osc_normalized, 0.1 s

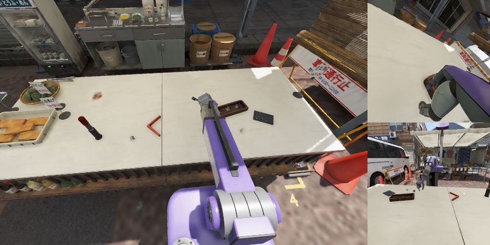R 702 -74 858, 0 0 -100, 74 -67 0, 16, tips 15 20 121, 16 68 122, 6 36 86, -8 31 77, -18 32 70. Base. Head -5 54. Camera 29 165 1653, 58 -5 -81, -9 -100 0

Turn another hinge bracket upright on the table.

[-0.034, 0.138, -0.002, 0.011, 0.001, 0.104, 1.00, -0.005, -0.024, 0.013, -0.008, 0.031, 0.014, 0.000, -0.005, -0.007, 0.000, 0.000, 0.000, 0.000, 0.000, 0.000, 0.000, 0.000, 0.000, 0.000, 0.000]
